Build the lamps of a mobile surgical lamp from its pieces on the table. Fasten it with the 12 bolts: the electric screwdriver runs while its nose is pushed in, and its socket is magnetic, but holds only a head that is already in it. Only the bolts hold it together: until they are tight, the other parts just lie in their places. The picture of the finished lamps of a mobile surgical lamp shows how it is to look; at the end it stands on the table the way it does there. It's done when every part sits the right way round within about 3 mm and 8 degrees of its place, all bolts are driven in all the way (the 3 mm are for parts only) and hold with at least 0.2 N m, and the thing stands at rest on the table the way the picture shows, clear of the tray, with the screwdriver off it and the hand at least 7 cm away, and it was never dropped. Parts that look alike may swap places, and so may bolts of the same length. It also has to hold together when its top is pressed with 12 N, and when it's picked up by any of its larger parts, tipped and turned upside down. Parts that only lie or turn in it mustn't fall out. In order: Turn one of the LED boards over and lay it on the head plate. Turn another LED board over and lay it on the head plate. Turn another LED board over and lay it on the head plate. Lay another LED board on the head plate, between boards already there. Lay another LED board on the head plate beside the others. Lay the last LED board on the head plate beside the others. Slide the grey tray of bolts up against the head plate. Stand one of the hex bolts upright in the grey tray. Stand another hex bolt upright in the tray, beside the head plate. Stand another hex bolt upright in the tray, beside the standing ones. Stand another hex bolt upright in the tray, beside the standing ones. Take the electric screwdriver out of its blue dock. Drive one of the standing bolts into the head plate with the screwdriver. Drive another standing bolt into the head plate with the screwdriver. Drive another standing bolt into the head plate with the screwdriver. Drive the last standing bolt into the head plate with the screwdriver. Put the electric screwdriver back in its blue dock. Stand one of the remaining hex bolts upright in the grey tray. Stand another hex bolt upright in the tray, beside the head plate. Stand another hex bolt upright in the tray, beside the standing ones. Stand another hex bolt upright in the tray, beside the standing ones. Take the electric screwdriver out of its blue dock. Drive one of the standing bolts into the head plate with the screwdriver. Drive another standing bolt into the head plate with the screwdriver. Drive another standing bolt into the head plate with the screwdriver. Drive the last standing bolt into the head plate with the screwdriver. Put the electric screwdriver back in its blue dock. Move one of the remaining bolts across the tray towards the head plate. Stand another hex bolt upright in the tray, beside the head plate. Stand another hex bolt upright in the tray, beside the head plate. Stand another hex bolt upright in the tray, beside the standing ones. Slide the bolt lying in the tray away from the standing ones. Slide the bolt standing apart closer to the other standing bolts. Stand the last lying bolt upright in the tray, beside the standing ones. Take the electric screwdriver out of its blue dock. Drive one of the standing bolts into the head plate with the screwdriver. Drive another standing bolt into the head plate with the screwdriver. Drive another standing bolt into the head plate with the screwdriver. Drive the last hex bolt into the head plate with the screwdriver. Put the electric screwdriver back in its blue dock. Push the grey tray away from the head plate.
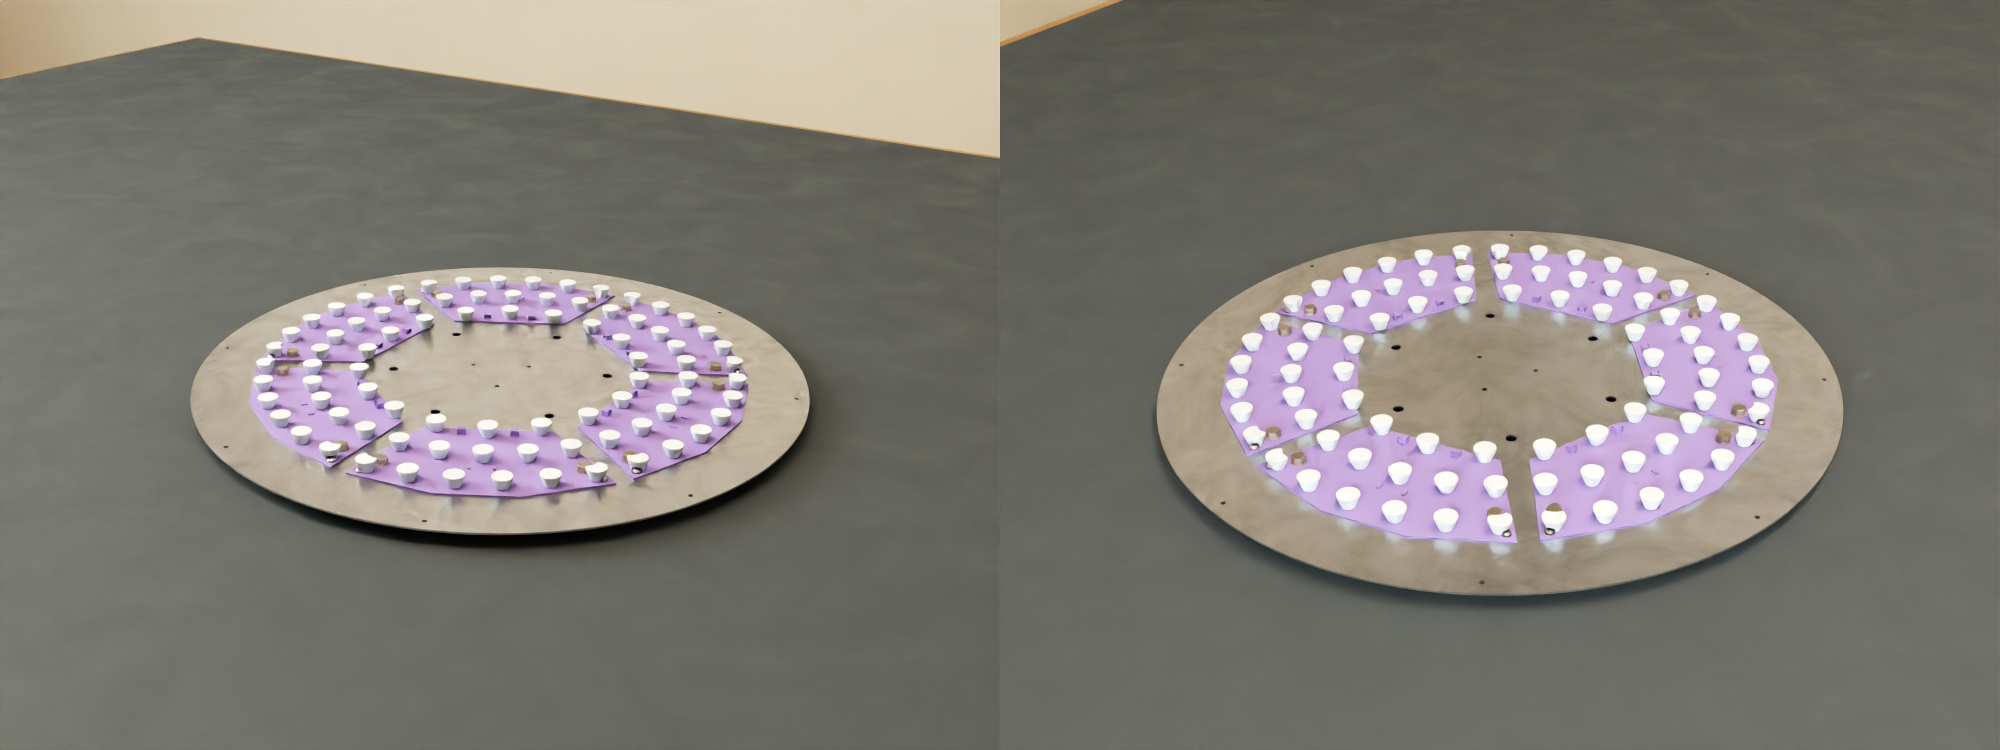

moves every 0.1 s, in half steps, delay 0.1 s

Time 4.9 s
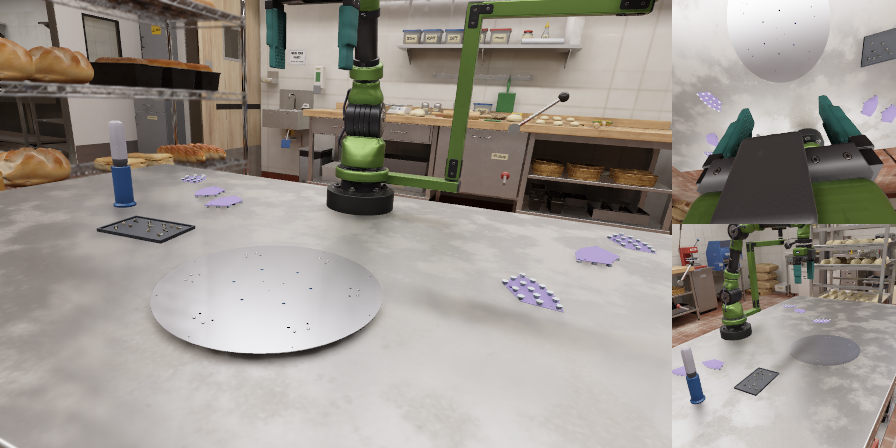C518 R489490398500600500409500540094e511437473

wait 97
R495504505500504500486
R485510514500514500500
R470520529500530500500
R453532548500546500500
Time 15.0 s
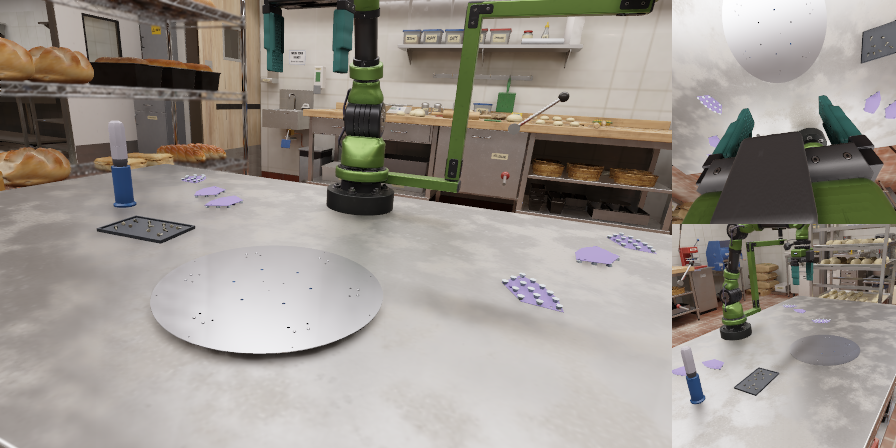C518 R487492400501600500412501547093e511437474

R444540561500558500500
R441544566500564500500
R442546567500568500500
R442550569500570500500
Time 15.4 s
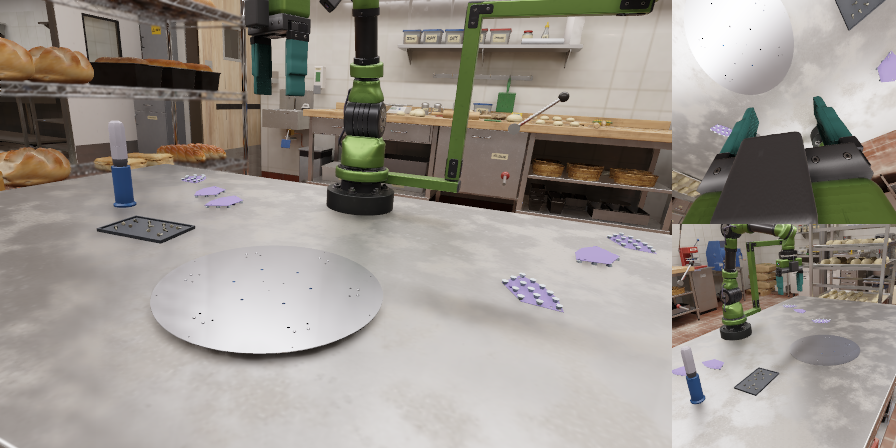C518 R475501413501600500441501581080e511435481

R444552569500572500500
R443552567500574500500
R443554567502576499500
R445554566502576499500
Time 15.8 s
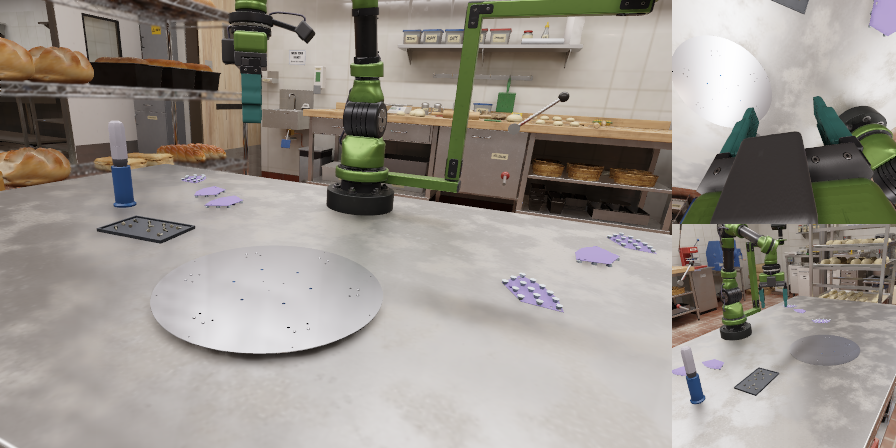C518 R462512428501600499492501600080e511434485

R448552568501576502500
R448552568501578502500
R448552568500578500500
R448554570500578500500
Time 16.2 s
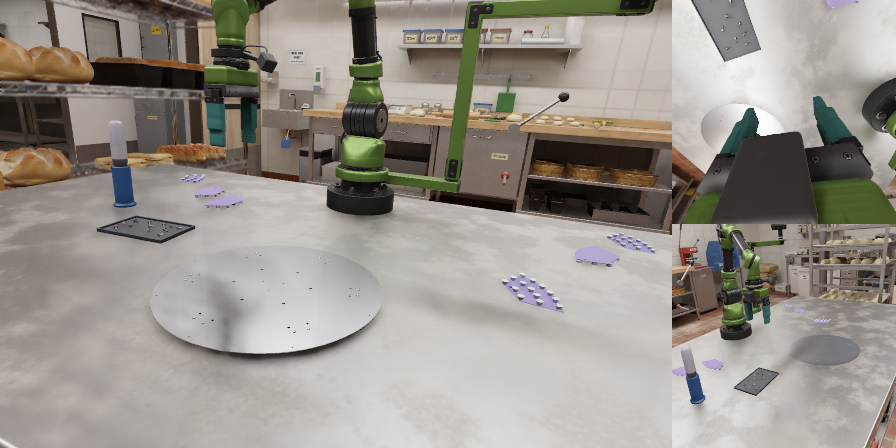C518 R449526445501600499555500583080e507435484

R453554571500578500500
R457554572501578502500
R460552575501578502500
R465552578500578500500
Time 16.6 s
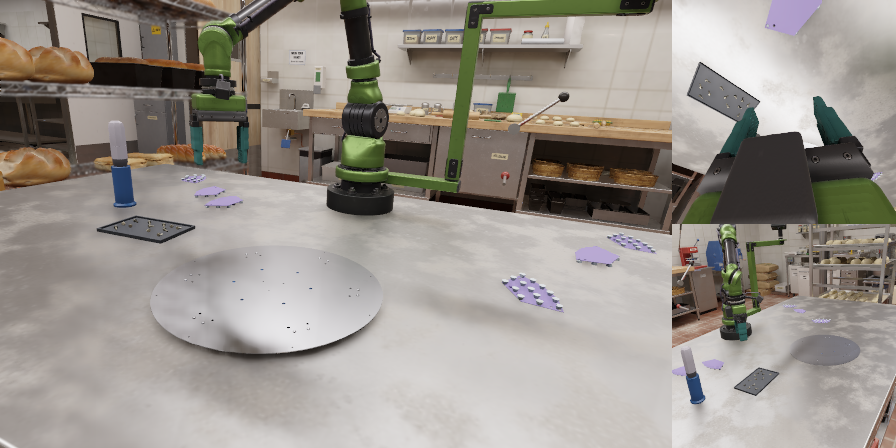C518 R440536458500600499589500545080e502436482

R470552581500578500500
R477552583500578500500
R484552579500574500500
R493554568502562501500
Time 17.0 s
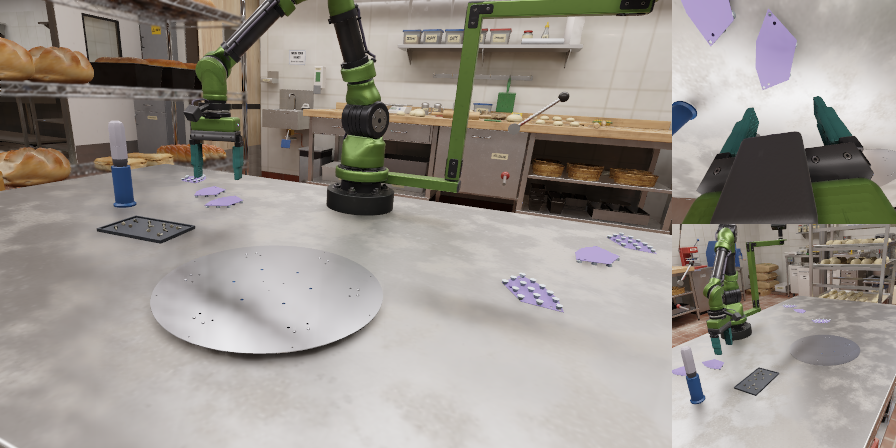C518 R434548476500600499599499487080e494439478

R499554552502546501500
R500546529500524500500
R501532510500508500500
R501514502
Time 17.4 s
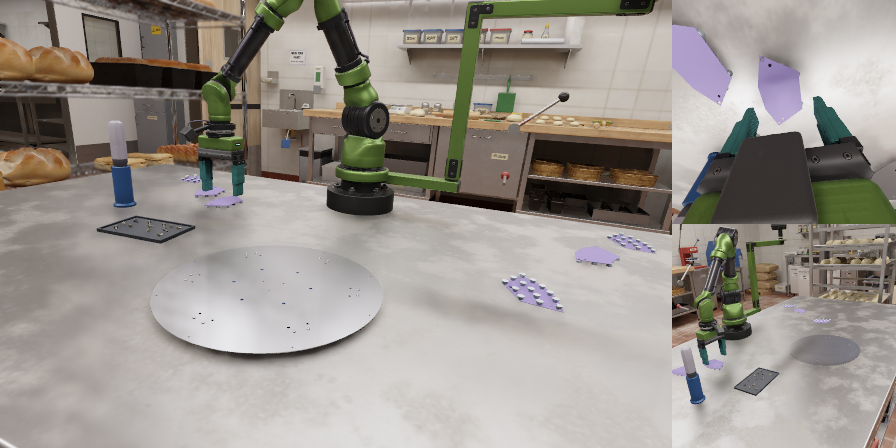C518 R434558486500600500591500459080e486443476

R500504500
hold
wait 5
R501502502
R503510510
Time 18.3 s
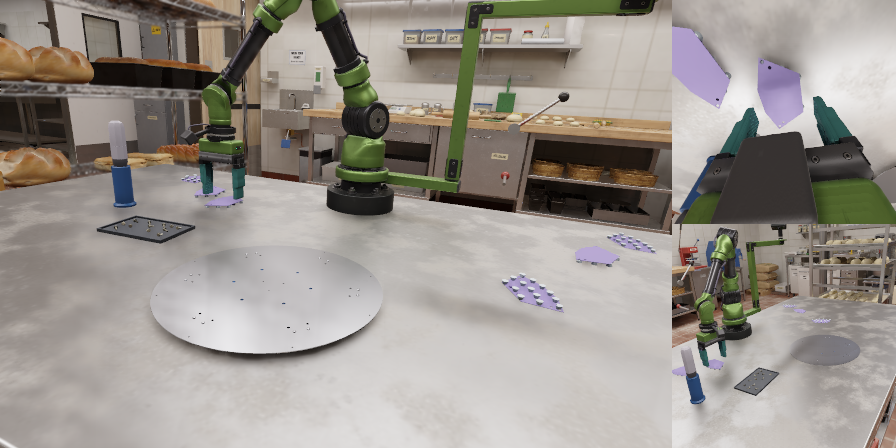C518 R434560486500600500591500459080e484444475

R504518515
R504524514
R502522508
hold
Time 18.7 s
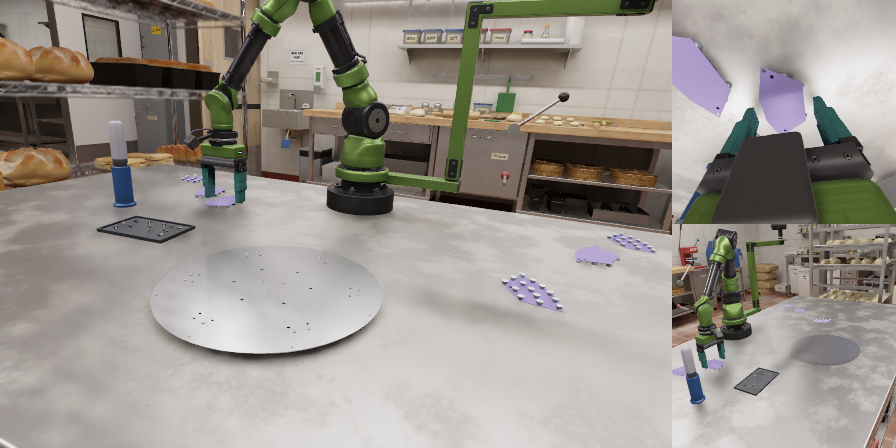C518 R434563488500600500591500459080e482445475

hold
R500500500500498500478
hold
hold
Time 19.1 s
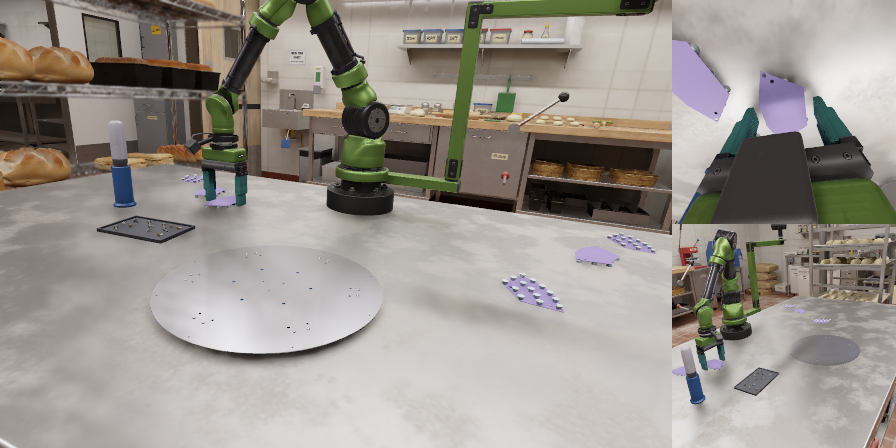C518 R435564488500600500591500460080e481446475

hold
hold
R500500500500502500497
hold
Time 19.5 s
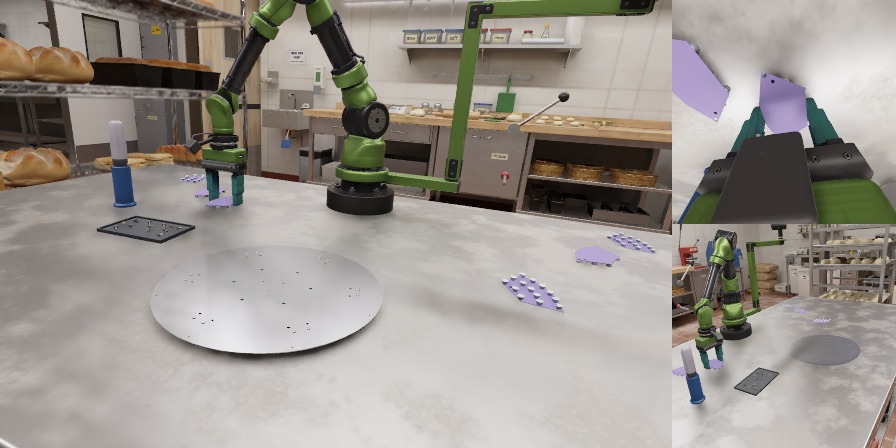C518 R435565488500600500592500460060e481446475

hold
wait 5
R499492498
R499476498
R502462485
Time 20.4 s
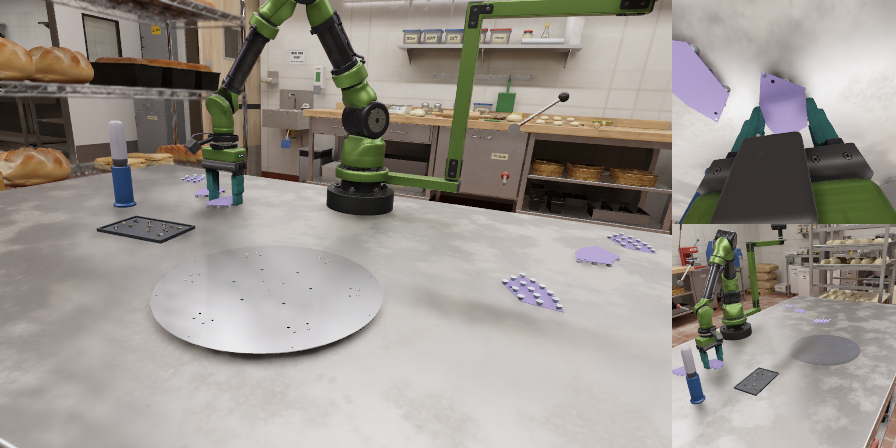C518 R435564488500600500591500459060e481445475

R508458454500502500500
R513466426500504500500
R517482408500506500500
R519496402500506500500
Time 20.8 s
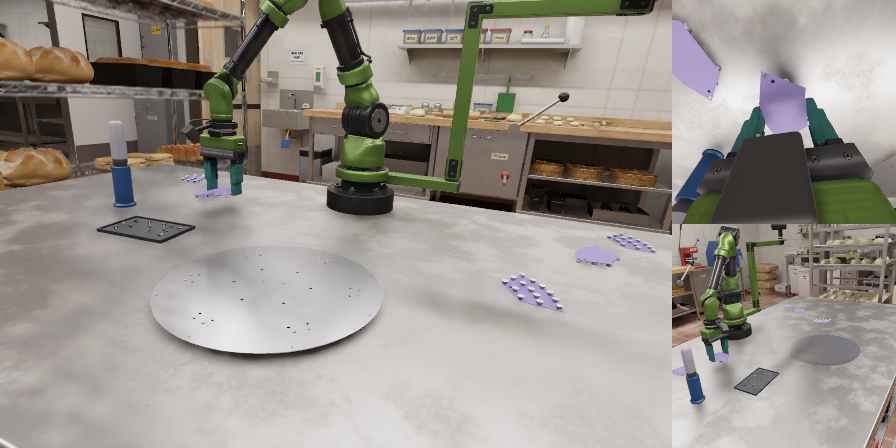C518 R436556479500600500591500458060e490442474

R520502404500506500500
R518500404500508500500
R519498402498508501500
R521498401498506501500
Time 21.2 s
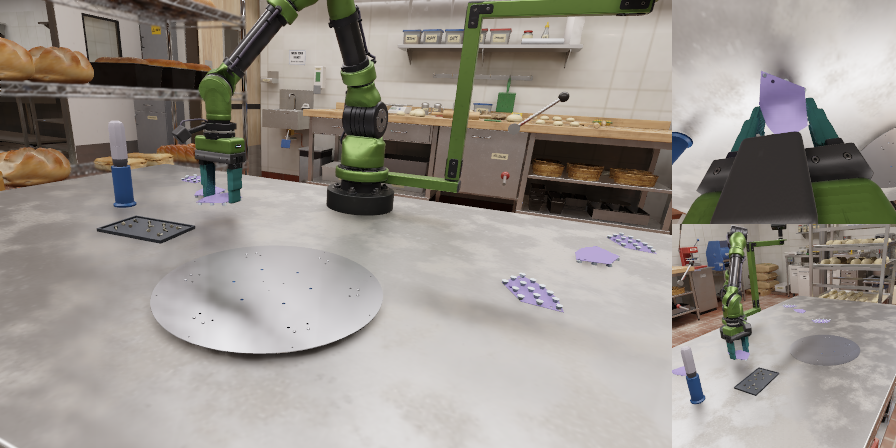C518 R440555458500600500588500453060e495443466

R519498400500506500500
R516498398499506498500
R516500398499506498500
R516500398498506501500
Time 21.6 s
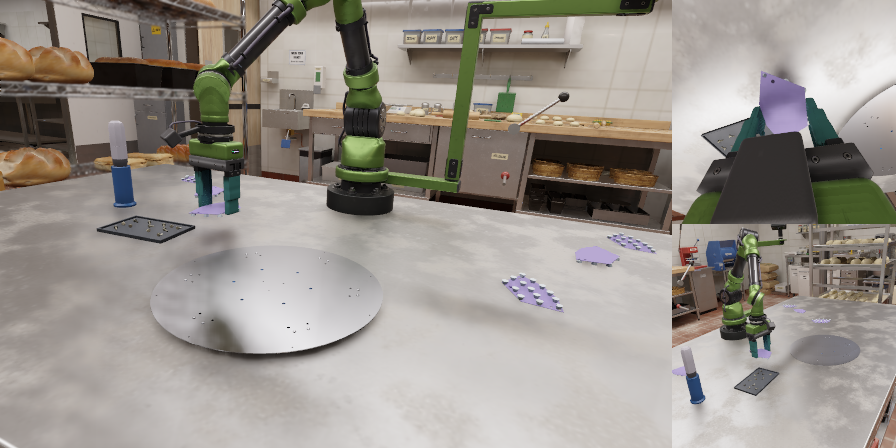C518 R444555436500600500586500449060e499446457

R517498400498506501500e509524462
R517498400500506500500
R519500400500506500500
R518502406498506501500
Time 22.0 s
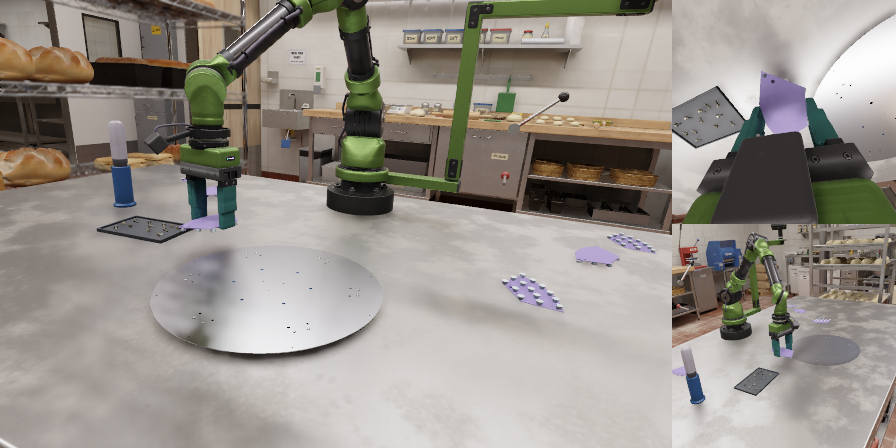C518 R448555414500600500583500445060e501452448

R514508420498506501500
R509516440
R505526465500502500500
R501526487
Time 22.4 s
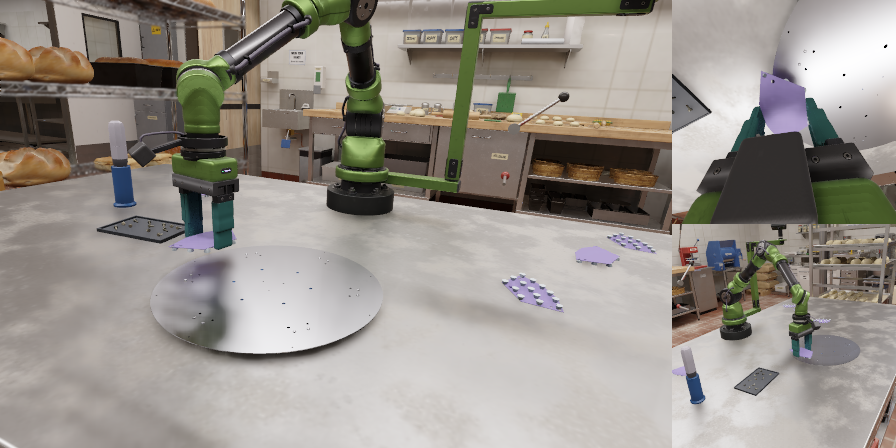C518 R451556396500600500581500442060e503460439

R499516498
hold
hold
hold
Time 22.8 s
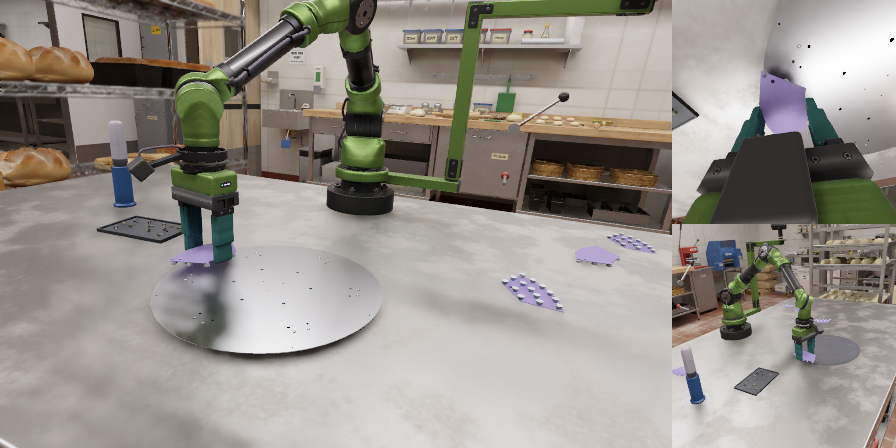C518 R451560395500600500581500441060e502462437

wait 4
R500502500
R501506504
R502510506
R503510505500498500500
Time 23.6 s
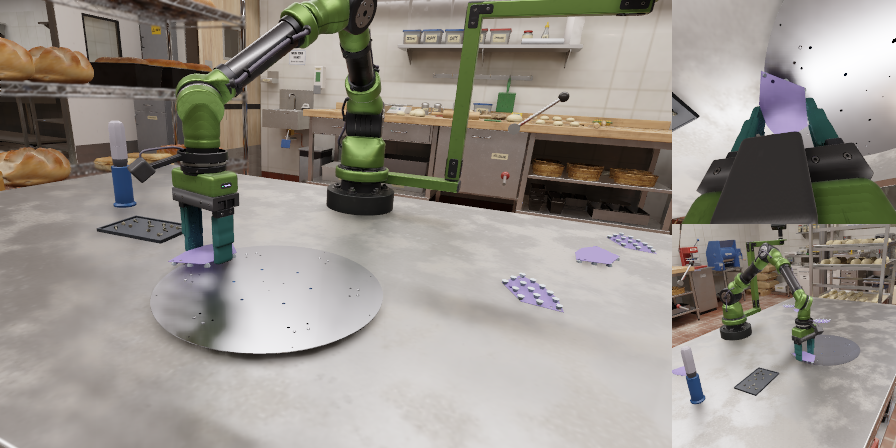C518 R451561395500600500581500441060e502462437

R503510505500498500512
hold
hold
hold
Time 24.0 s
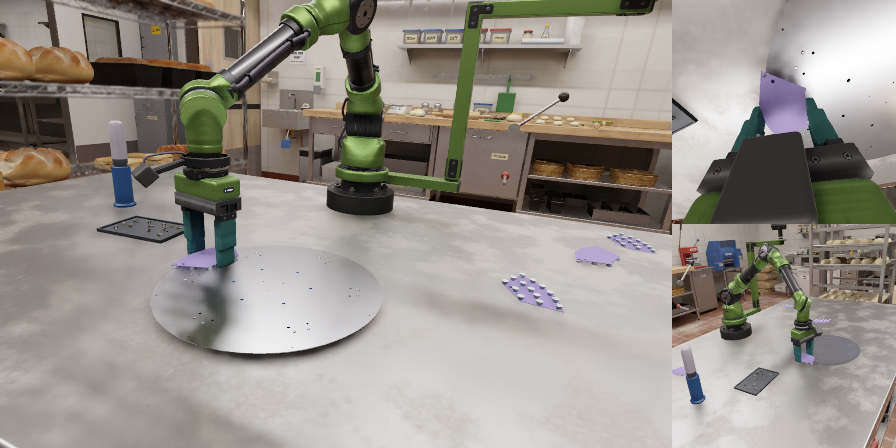C518 R452562396500600500581500442060e502462437

hold
hold
R500498500497500495500
R499494498491500488500
R498490501482500478500
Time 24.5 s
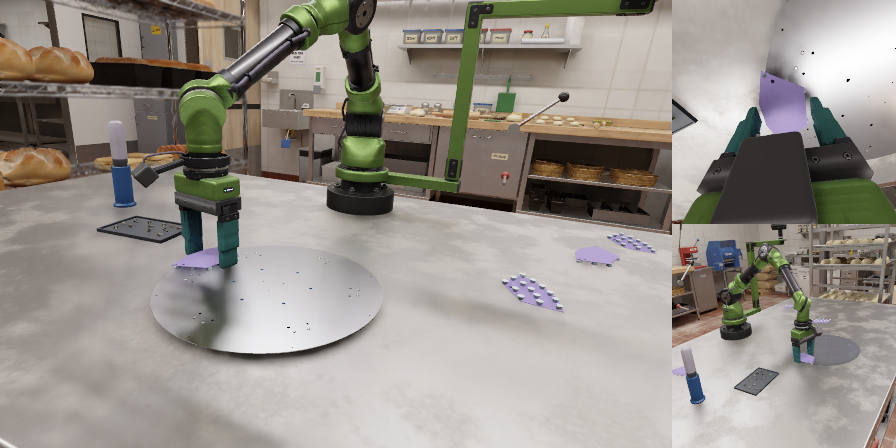C518 R452562396502600499581498442072e502462438

R497488503477500467500
R497486505473500460500
R497484503470500458500
R495484503470500458500
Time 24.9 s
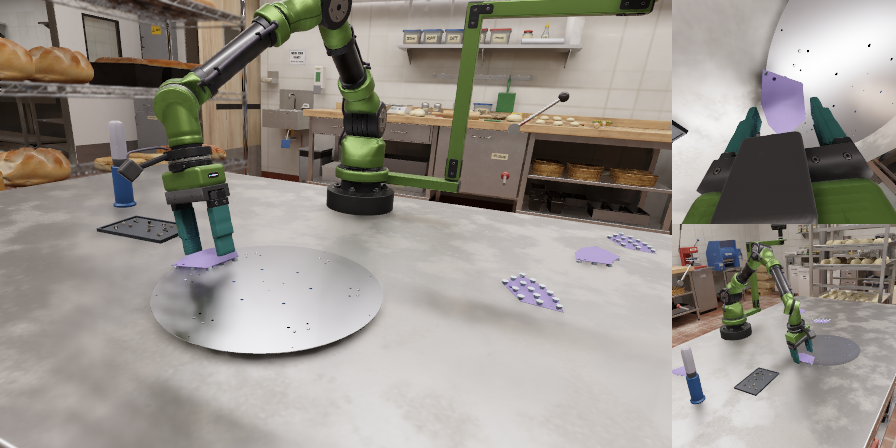C518 R451560397524596483578471444072e490461444

R493486504470500458500
R491486505470500458495
R489488507471502462500
R488492509474502464490
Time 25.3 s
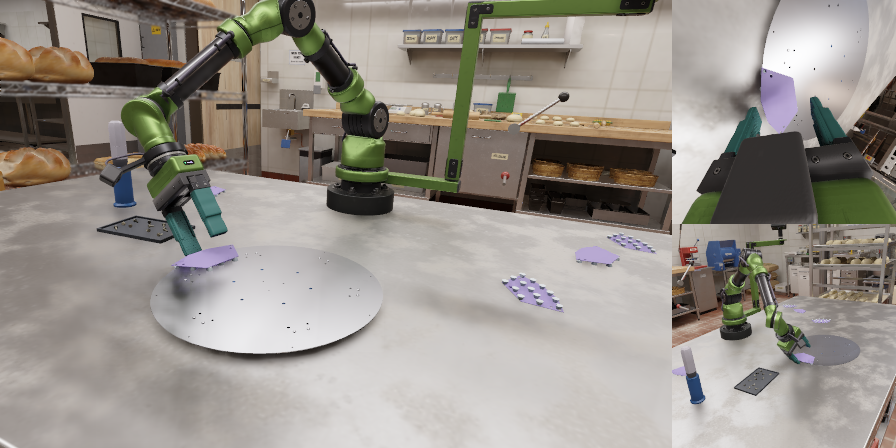C518 R450556397551578463563437455072e474465450

R488496509476500463500
R488498507474500464487
R488500507474500464500
R489500507480500470500
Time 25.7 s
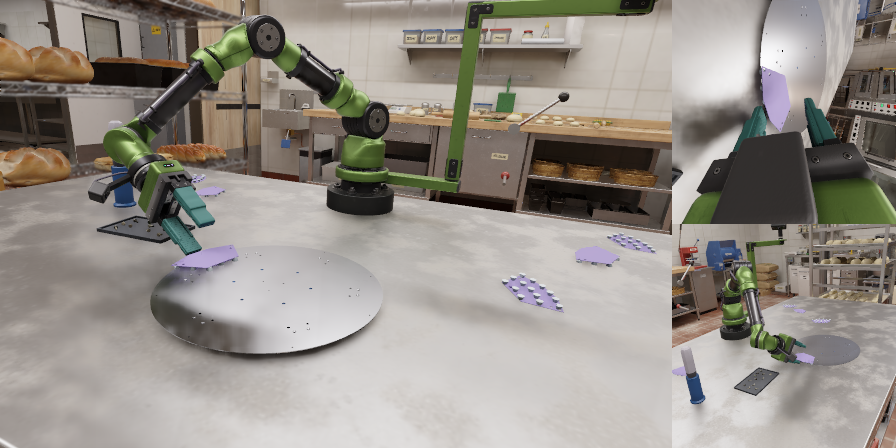C518 R447555399569552450543415470056e461476456

R495500503490500484500
hold
hold
hold
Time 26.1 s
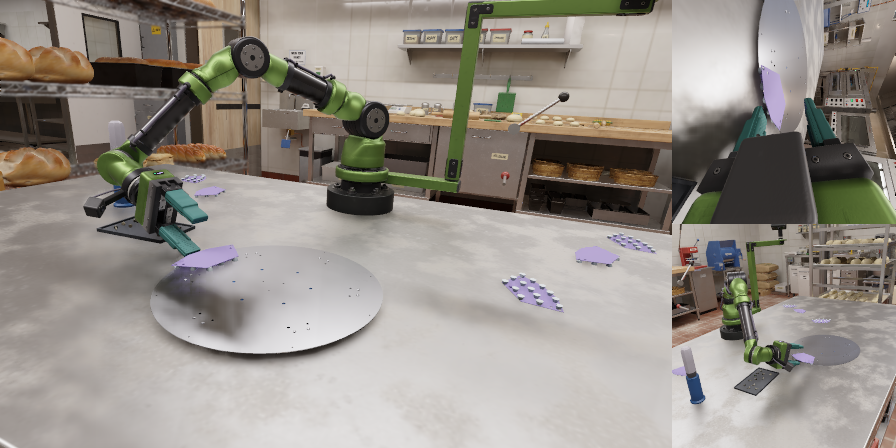C518 R446555400575537445530407479056e455483460

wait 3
R504502499
R508504498501498502500
R509504495
R507502496
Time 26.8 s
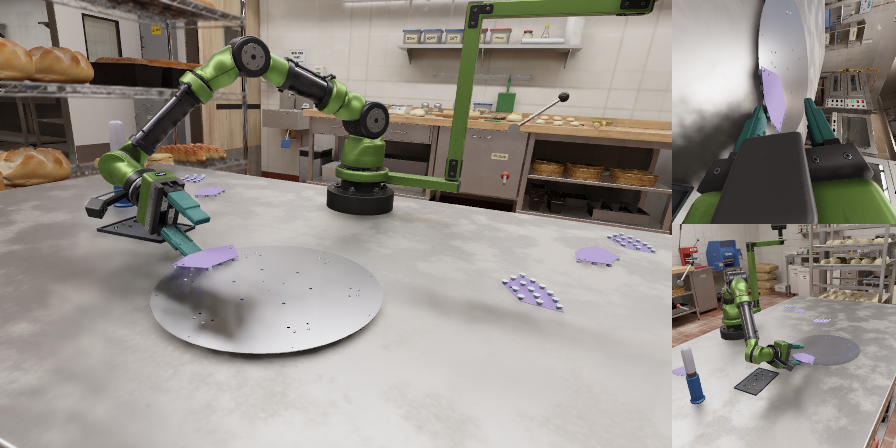C518 R447556399575538446531407479056e455483459

R505502495
R505500495
R505500497
hold
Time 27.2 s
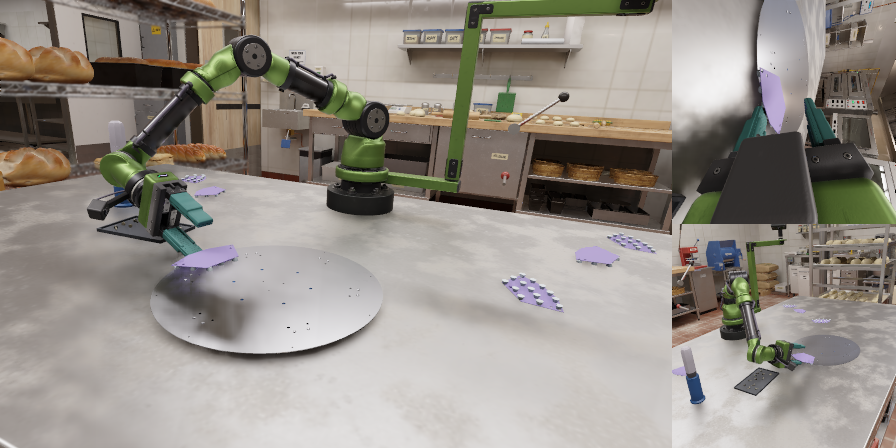C518 R448556399575538446531407478056e456483458

hold
R500500500500500500497
hold
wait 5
R500500500500500500497
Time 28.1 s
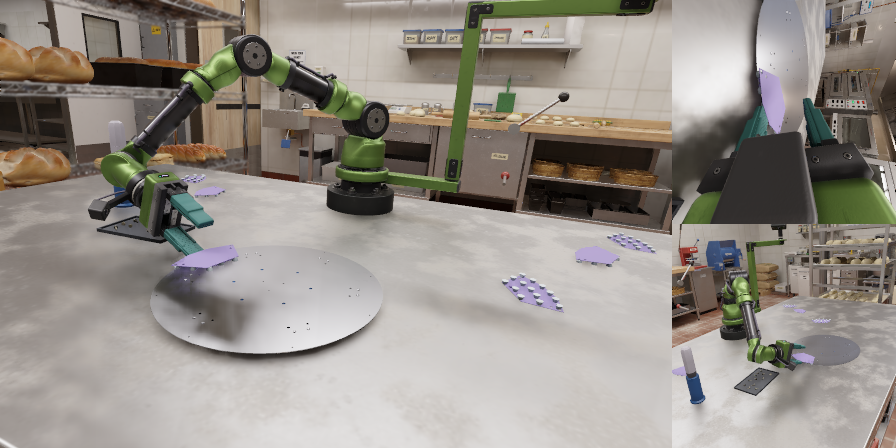C518 R448556399575538446531407478053e456483458

hold
R500500500500500500497
hold
R500500500500500500497
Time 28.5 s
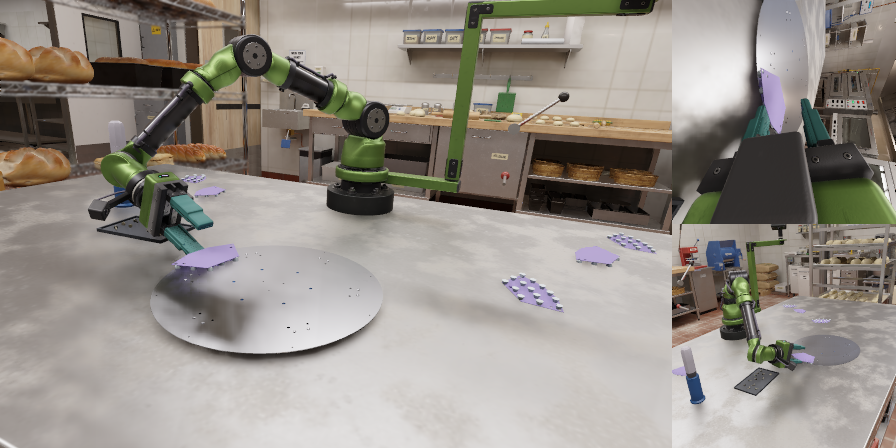C518 R448556399575538446531407478047e456483458

hold
R500500500500500500497
hold
R500500500500500500497
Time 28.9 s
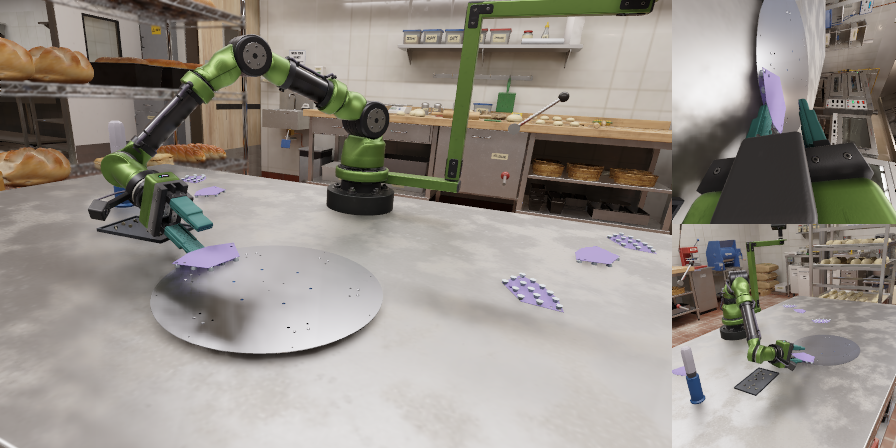C518 R448556399575538446531407478041e456483458

hold
R500500500500500500497
hold
R500500500500500500497
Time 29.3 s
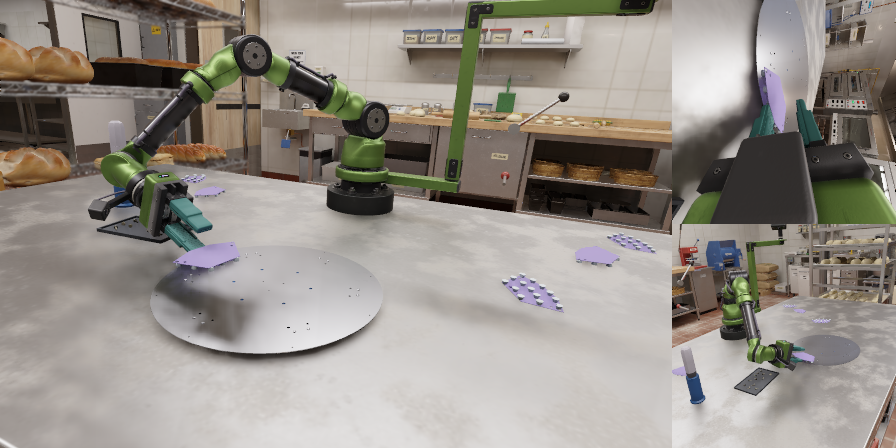C518 R448556399575538446531407478035e456483458

hold
R500500500500500500497
hold
R500500500500500500497
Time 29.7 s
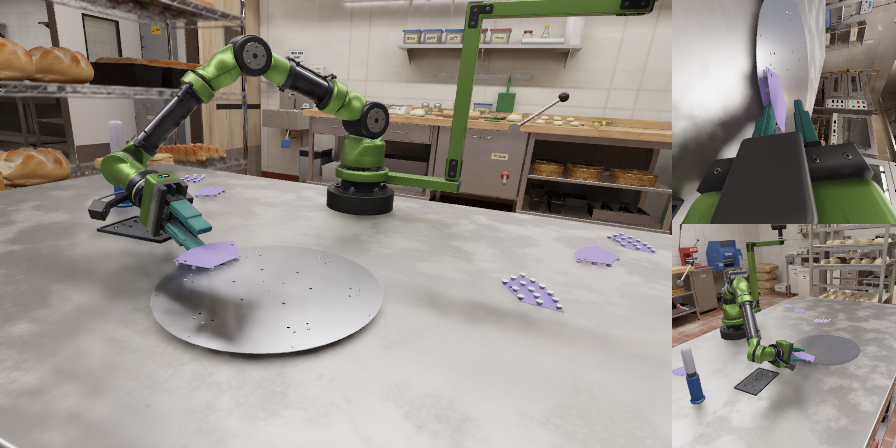C518 R448556399575538446531407478029e456483458

hold
R500500500500500500497
hold
R500500500500500500497
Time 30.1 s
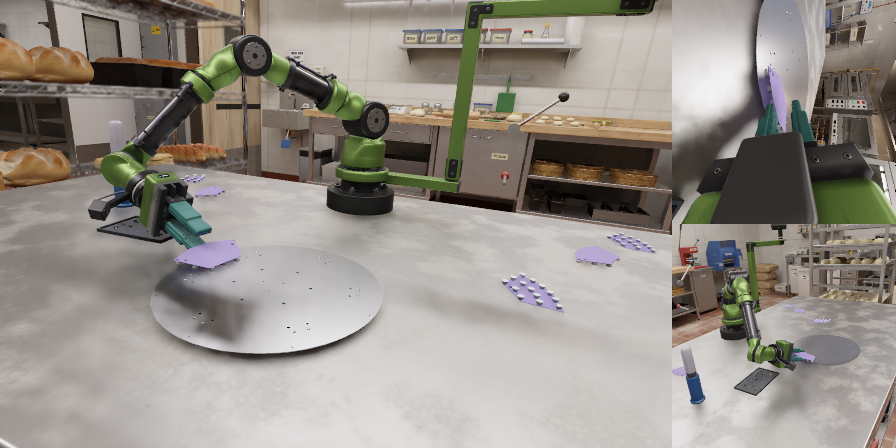C518 R448556399575538446531407478023e456483458

hold
R500500500500500500497
hold
R500500500500500500497
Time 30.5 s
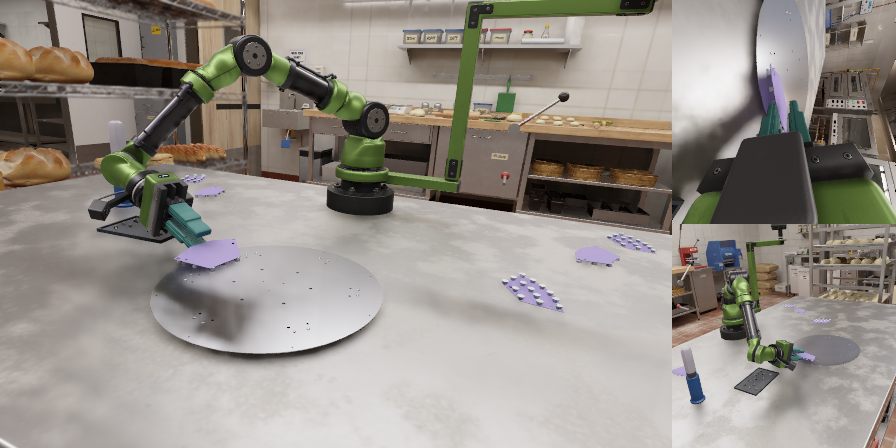C518 R448556399575538446531407478017e456483458

hold
R500500500500500500497
hold
R500500500500500500497
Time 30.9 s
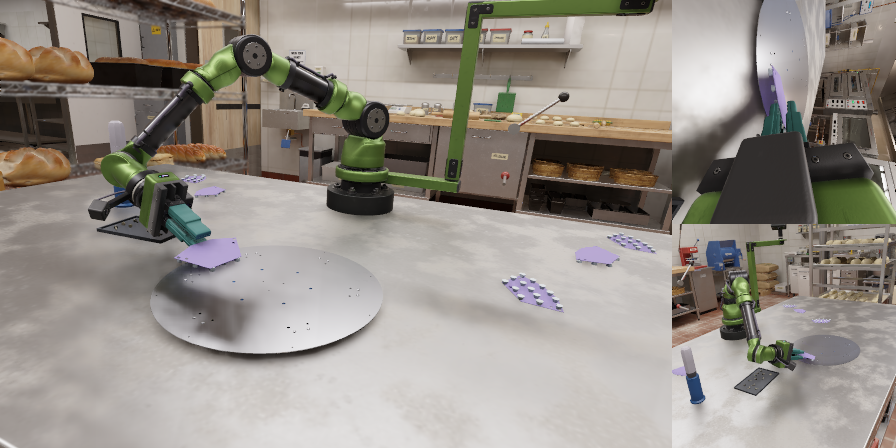C518 R448556399575538446531407478011e456483458

hold
R500500500500500500497
hold
hold
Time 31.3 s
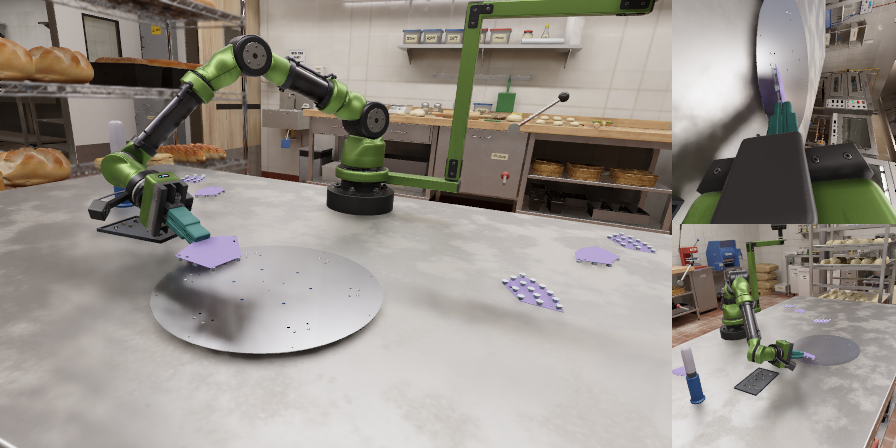C518 R448556399575538446531407478000e456483458

hold
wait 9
R498494507
R494486518
R493484527
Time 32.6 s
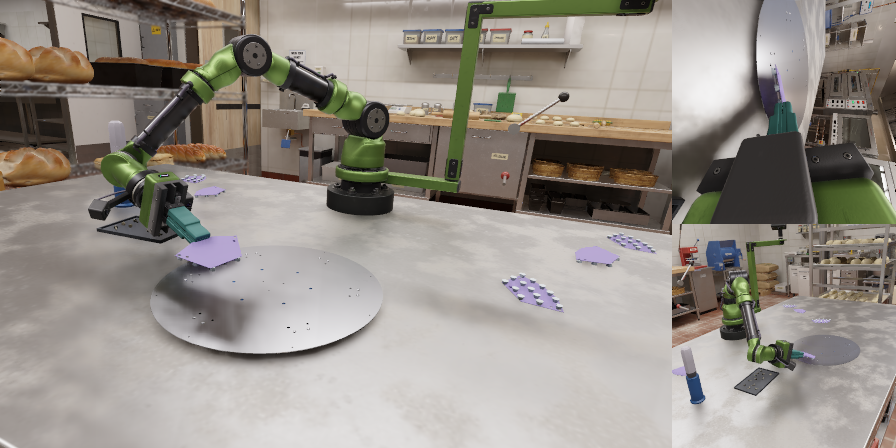C518 R448555399575538446531407478000e456482459

R492484533
R490486540497496503500
R489484544493494506500
R488486547483490515500
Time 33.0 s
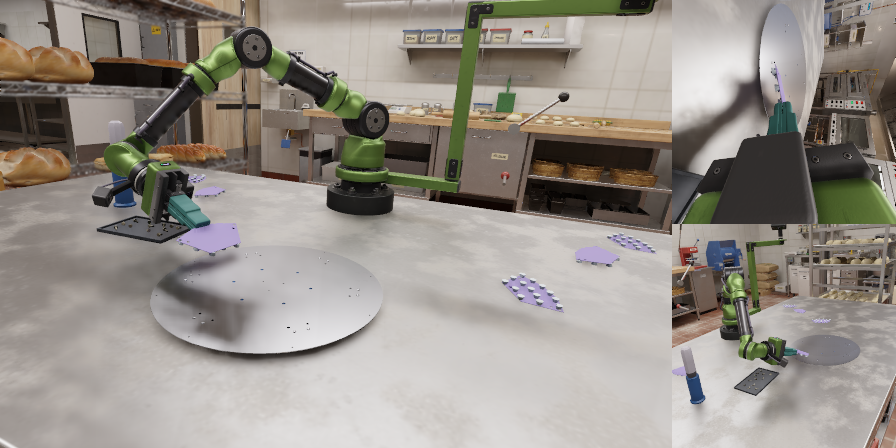C518 R446552406575538446532408480000e455478463

R488486547469484523500
R487488545458478530500
R487488543453474533500e485490552
R488490540448472537500
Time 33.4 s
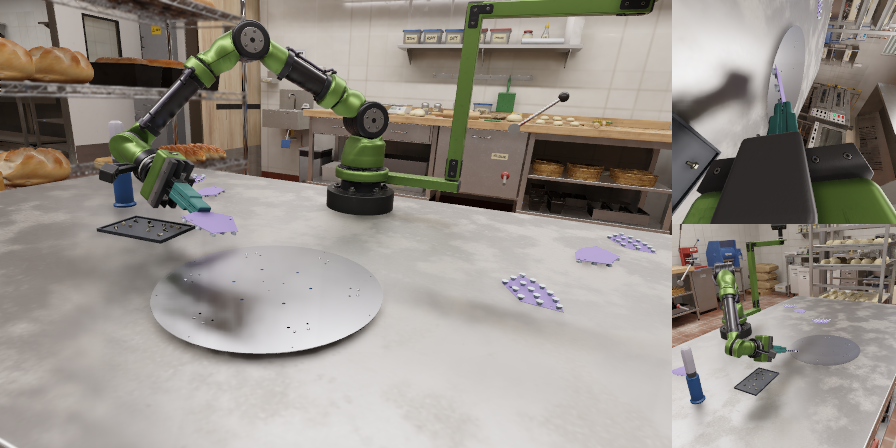C518 R444549416575539446548412503000e454475471

R489492536443470542500
R493494529438466546500e495494528
R496494522434464547500e502494506
R497496511430462548500e503496497
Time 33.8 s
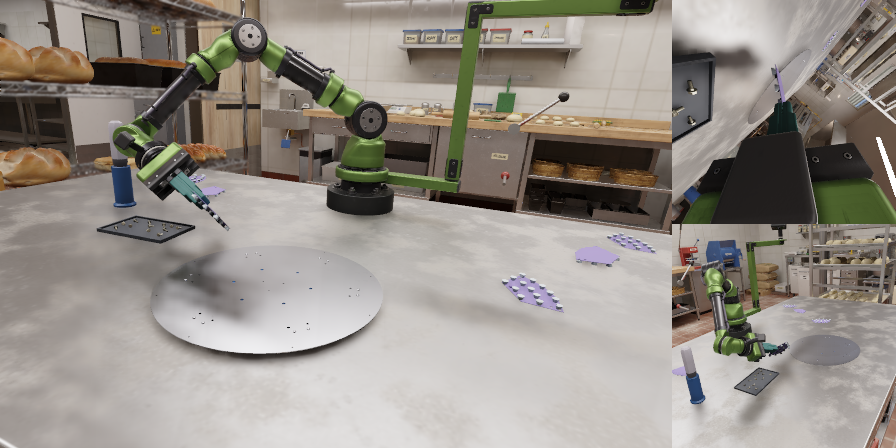C518 R441547424575540447566442548000e451473480

R499498502429462550500e501498498
R500502500429462552500e500500500
R500502500427460553500e499500502
R500504500429460550500e499504502
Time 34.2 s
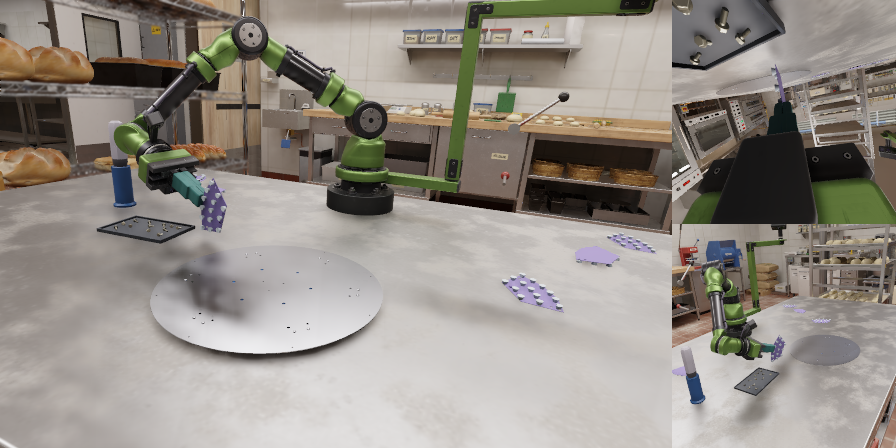C518 R441547425574540447554511583000e452473480

R500506500431462550500e498504499
R500508500432464549500e498504499
R502510499436464546500e498504499
R502512499439466543500e497506497
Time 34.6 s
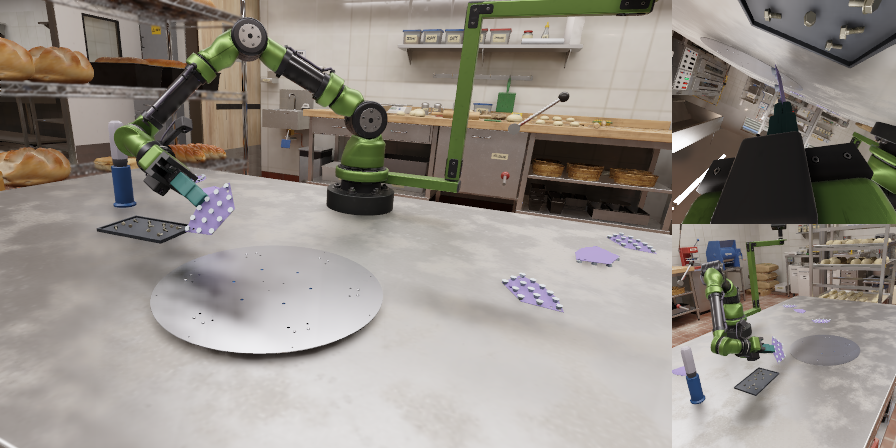C518 R441548426574541447516566573000e451473480

R499512498444468540500e496508499
R499514498450472536500e496510499
R500516500457476532500e495510497
R500518500466480526500e498510492
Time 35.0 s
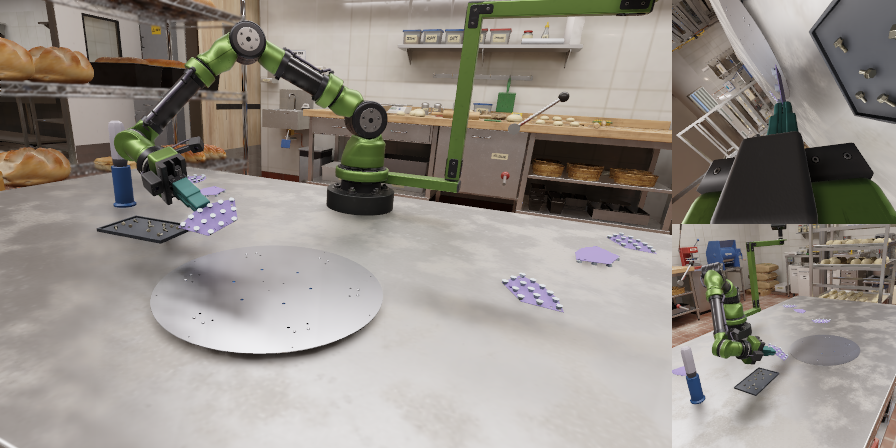C518 R441551425574541447480589540000e450475480

R498520501476486519500
R500522500486492510500
R500524500
R498520501
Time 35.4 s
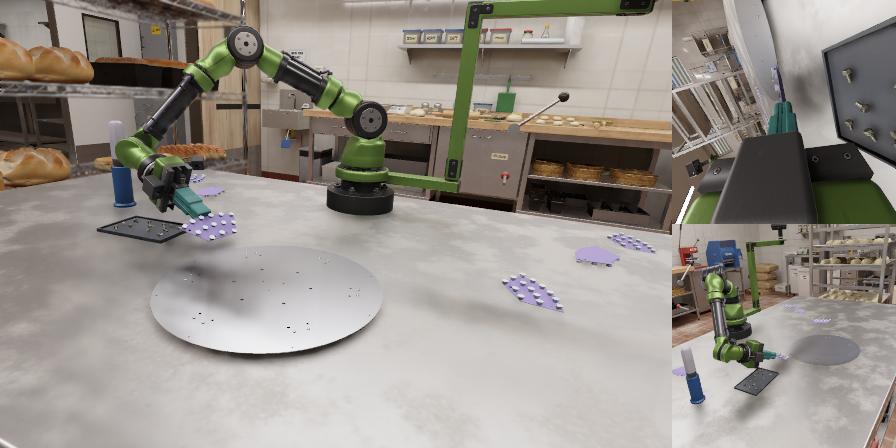C518 R441556425574541447466591524000e449479479

R498516501501502502510
R500510500
R500502500502500499500
R500500500
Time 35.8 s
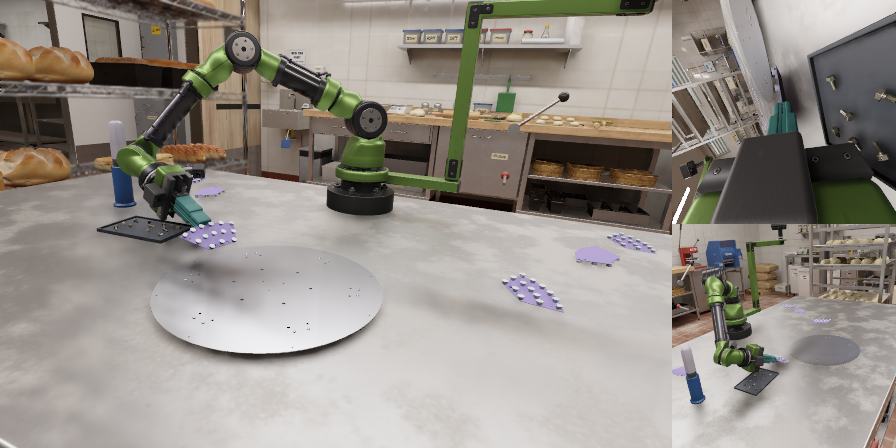C518 R441559425574542447465591524000e448480479

hold
hold
hold
R500502500
R501508502
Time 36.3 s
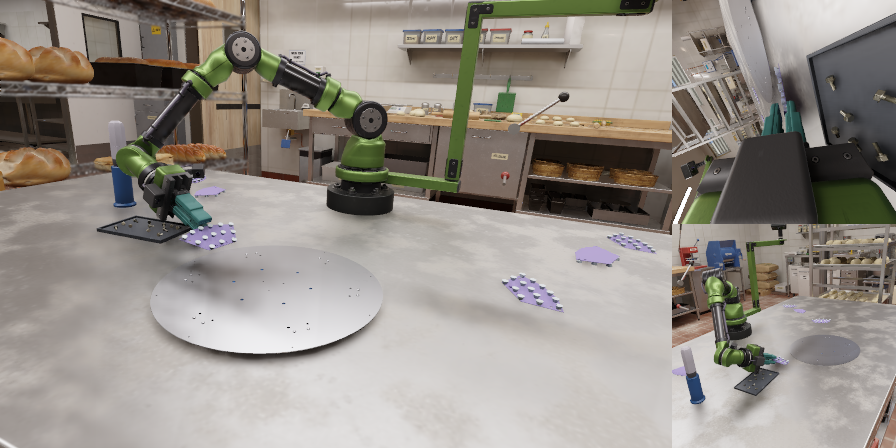C518 R441559425574542448466591524010e448480479

R501512502
R500512500
R498508501
R497504503501500504500
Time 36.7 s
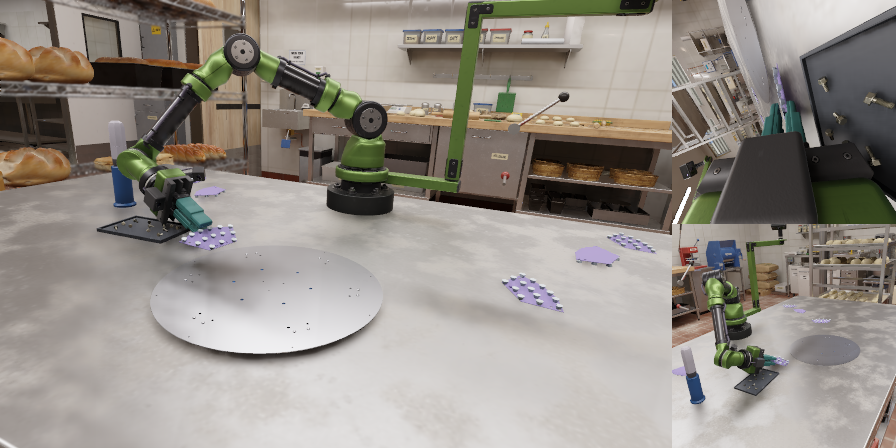C518 R441561425574542447466591524010e448481479

R493502506507500512500
R489502507516500523507
R491500506520500528500
R496496501520500528514
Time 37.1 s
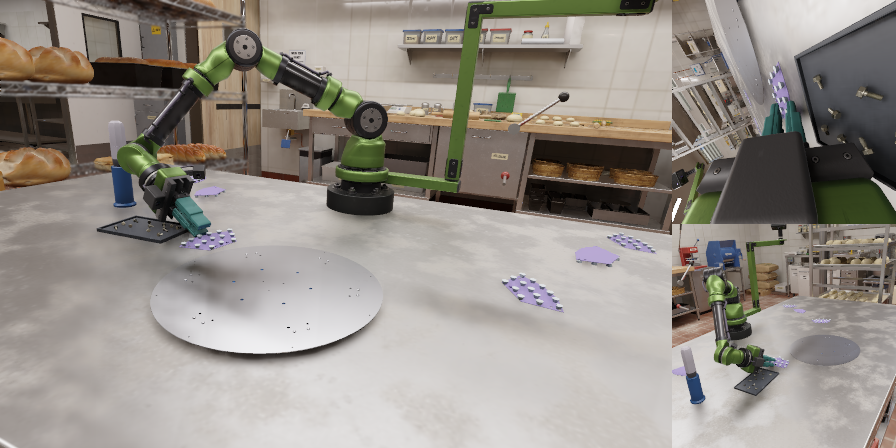C518 R439561427568554451455584531010e452474477

R499494498520500528500e544446470
R498498501520500530511
R505496495520500530500
R505498497521500532517
